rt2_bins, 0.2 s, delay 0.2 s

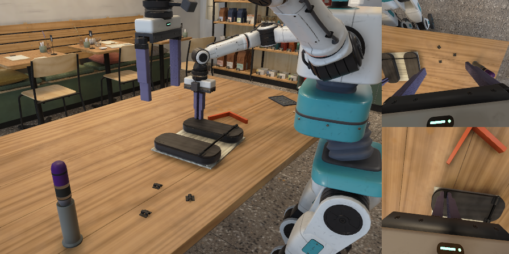R 559 -160 59, 0 1 -100, -99 11 0, 10. L 423 359 341, 0 0 -100, 0 100 0, 128. Base. Camera 25 1003 565, 41 -82 -40, -90 -44 0

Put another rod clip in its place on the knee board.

0 128 128 128 128 128 128 205 128 128 128 128 128 128 0 128 128 128
